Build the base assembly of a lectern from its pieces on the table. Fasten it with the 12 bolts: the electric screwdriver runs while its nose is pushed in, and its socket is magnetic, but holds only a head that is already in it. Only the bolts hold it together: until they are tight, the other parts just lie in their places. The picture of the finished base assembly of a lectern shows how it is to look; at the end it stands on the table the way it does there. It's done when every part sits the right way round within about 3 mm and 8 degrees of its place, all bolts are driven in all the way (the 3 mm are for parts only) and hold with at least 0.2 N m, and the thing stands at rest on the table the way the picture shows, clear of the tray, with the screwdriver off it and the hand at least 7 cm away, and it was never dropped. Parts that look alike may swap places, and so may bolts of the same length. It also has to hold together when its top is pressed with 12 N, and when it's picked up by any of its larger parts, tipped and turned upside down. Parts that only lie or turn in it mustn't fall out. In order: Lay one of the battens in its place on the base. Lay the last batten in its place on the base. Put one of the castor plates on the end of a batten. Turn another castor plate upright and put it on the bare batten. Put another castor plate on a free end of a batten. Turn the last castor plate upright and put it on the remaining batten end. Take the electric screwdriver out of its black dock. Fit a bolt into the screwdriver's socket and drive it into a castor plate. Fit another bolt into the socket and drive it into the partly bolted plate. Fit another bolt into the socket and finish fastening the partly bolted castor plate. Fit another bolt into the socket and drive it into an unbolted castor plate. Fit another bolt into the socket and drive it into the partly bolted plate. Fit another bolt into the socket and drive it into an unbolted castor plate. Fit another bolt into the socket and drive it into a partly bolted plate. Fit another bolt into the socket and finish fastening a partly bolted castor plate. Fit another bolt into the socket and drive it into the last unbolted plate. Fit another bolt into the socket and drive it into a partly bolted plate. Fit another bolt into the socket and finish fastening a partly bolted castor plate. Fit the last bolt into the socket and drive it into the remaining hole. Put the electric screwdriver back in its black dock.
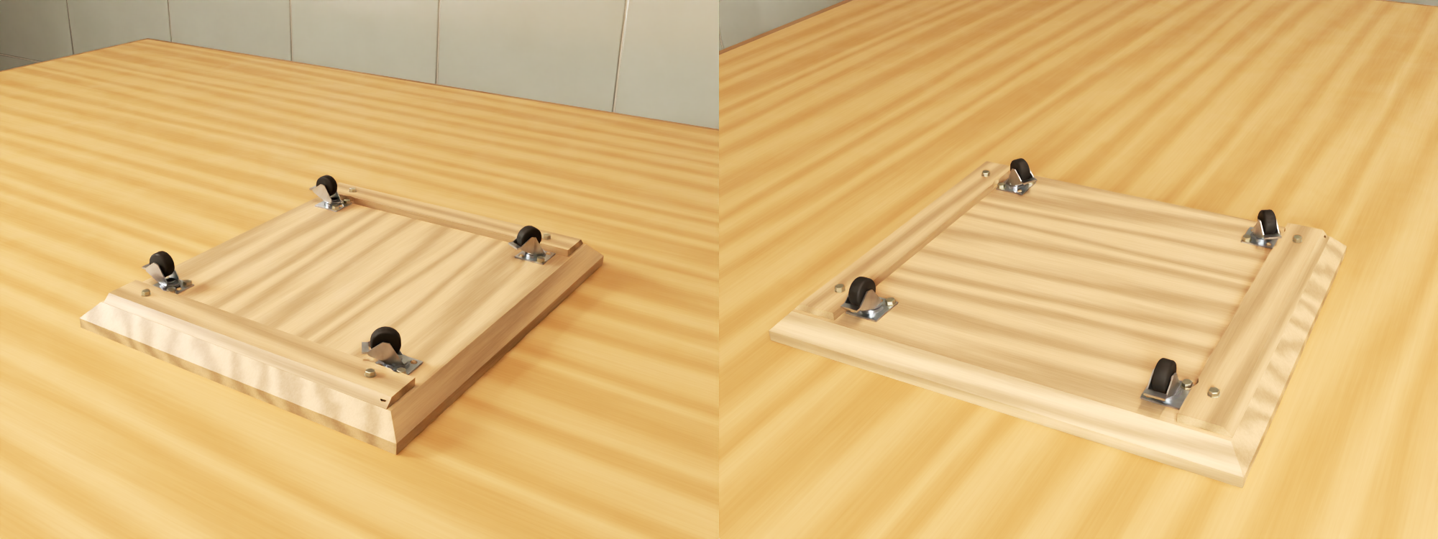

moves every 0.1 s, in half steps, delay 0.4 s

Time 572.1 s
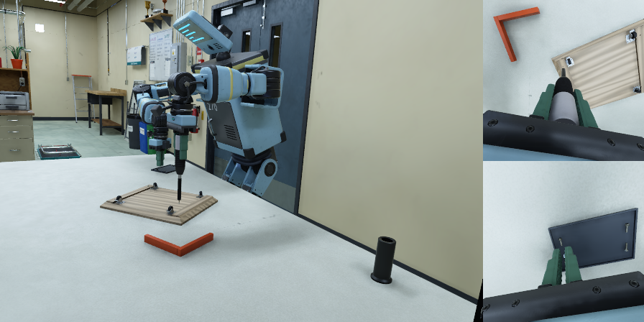C512 R408597664500600500544500590007e370516726 L459554512501600500444500583031e523495555

R500516500 L500514502
R500510500 L500508500
L500506500
hold
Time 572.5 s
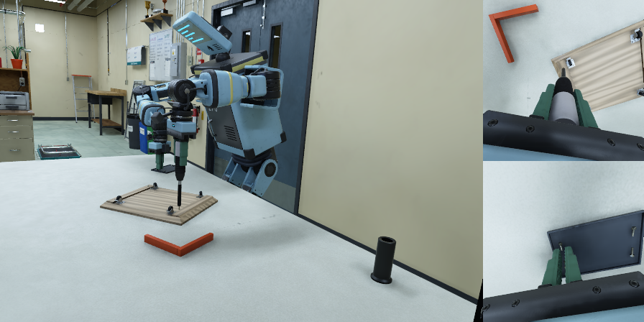C512 R408601664500600500544500590007e371518725 L459559512500600500444500583031e523496555

L500506498
hold
hold
hold
